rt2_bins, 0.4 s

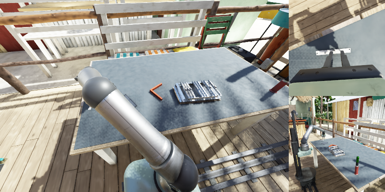R 593 397 43, 8 26 -96, 95 -30 0, 23. Base. Camera 10 134 629, 66 -14 -74, -20 -98 0

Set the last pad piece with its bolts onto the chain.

0 118 135 129 84 141 127 202 128 128 128
